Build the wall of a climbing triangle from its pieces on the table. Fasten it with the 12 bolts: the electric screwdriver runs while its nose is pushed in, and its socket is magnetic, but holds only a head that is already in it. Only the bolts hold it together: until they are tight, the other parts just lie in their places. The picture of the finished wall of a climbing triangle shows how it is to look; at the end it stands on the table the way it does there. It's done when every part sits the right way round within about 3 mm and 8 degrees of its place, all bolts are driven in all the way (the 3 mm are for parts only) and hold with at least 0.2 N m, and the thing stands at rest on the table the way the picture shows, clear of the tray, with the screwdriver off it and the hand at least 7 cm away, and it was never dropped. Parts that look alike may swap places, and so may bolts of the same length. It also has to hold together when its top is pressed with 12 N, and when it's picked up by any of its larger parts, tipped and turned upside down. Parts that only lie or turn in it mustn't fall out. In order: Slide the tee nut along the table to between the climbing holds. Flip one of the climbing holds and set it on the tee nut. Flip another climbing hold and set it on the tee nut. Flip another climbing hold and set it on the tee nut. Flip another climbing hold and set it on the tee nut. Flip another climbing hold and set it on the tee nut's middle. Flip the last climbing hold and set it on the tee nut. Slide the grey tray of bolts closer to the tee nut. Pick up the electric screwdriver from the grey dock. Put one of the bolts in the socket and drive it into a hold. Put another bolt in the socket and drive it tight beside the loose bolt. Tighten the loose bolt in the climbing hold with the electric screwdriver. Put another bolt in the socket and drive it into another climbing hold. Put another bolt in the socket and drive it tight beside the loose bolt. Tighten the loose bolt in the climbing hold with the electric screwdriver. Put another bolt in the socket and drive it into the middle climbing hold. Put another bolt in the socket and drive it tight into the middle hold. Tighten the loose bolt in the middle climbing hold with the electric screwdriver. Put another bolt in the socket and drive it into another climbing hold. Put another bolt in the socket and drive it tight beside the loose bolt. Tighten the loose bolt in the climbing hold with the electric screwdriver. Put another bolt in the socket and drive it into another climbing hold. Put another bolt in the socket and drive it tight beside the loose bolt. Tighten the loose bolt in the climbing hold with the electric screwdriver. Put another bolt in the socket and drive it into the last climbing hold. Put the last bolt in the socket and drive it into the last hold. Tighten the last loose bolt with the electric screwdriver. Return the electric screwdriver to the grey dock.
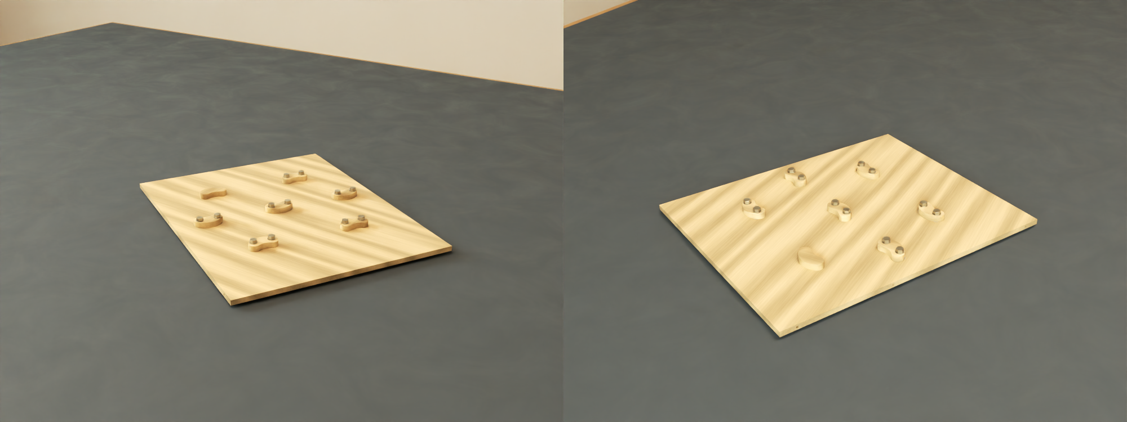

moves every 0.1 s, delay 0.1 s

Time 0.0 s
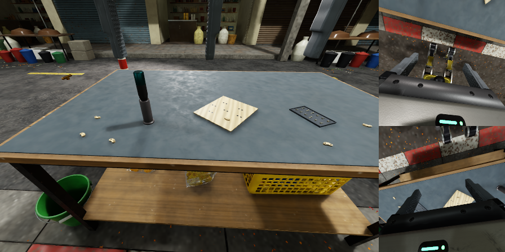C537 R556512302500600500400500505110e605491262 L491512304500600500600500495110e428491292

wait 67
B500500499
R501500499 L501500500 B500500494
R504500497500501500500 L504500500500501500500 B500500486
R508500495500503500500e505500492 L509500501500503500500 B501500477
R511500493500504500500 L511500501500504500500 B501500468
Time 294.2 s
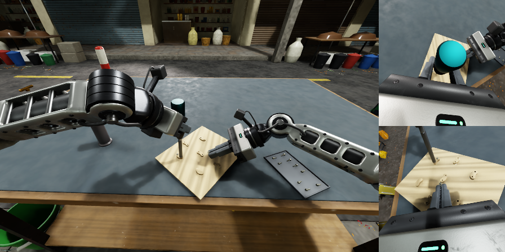C537 R514591332418557503504500600002e607561276 L493563333543570557580500439035e399542295

hold
hold
L501504501
hold
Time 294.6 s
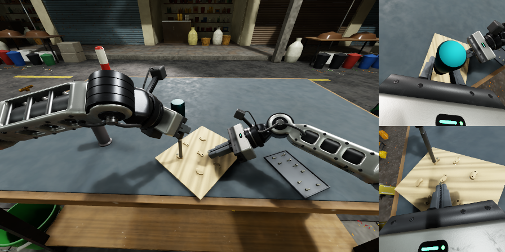C537 R514591332418557503504500600002e607561276 L493563332543570557580500439035e399542295

hold
L500504501
hold
L500505501
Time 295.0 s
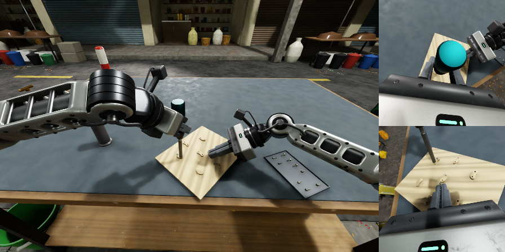C537 R514591332418557503504500600002e607561276 L493563333543570557580500439035e400542295

hold
hold
hold
hold
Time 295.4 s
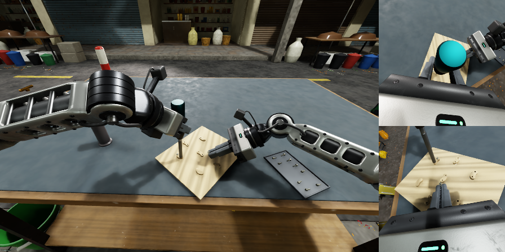C537 R514591332418557503504500600002e607561276 L493563333543570557580500439035e399542295

hold
hold
hold
hold
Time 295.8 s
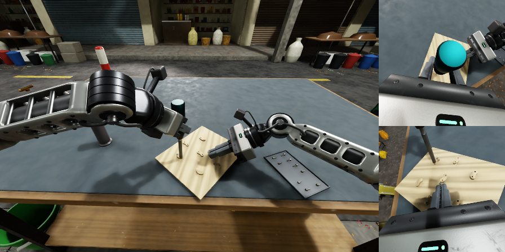C537 R514591332418557503504500600002e607561276 L493563333543570557580500439035e399542295

L501505501
L501505500
hold
hold
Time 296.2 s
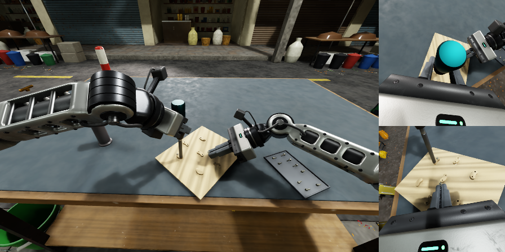C537 R514591332418557503504500600002e607561276 L493563333543570557580500439035e400542295

hold
hold
hold
hold
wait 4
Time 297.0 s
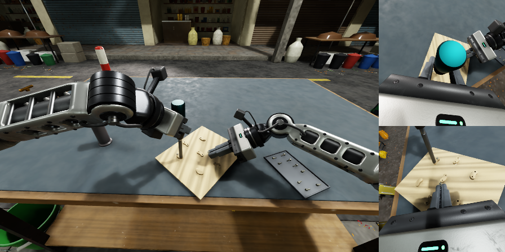C537 R514591332418557503504500600002e607561276 L493563333543570557580500439035e400542295

hold
hold
hold
hold
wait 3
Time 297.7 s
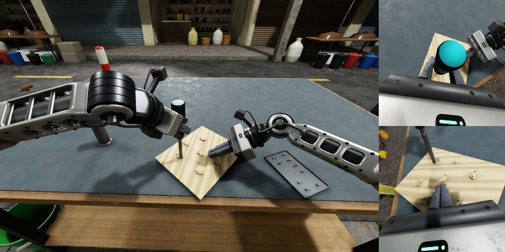C537 R514591332418557503504500600002e607561276 L493563333543570557580500439035e400542295

hold
hold
hold
hold
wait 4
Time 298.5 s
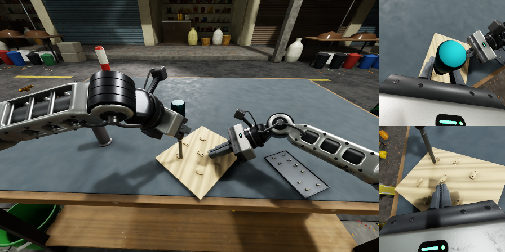C537 R514591332418557503504500600002e607561276 L493563333543570557580500439035e400542295

hold
hold
hold
hold
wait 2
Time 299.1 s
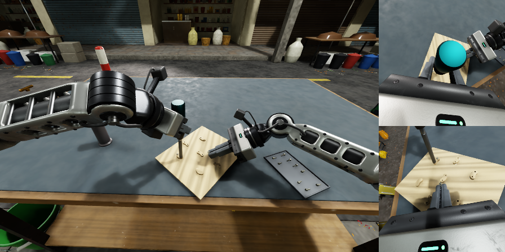C537 R514591332418557503504500600002e607561276 L493563333543570557580500439035e400542295

hold
hold
hold
hold
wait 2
